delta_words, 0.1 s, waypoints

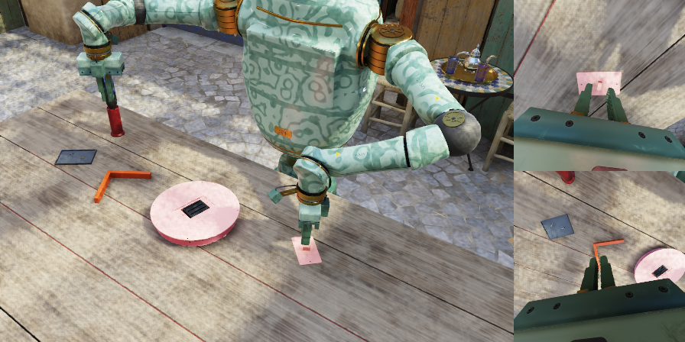R -409 584 1130, 0 100 0, 100 0 4, 7. L 130 782 792, -1 100 0, 9 0 100, 26. Base. Camera 836, 1 60 80, 100 -1 0

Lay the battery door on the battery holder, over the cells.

R down 1 tipaway 0 open 2 L right 1 down 9 tipaway 0 B500501500
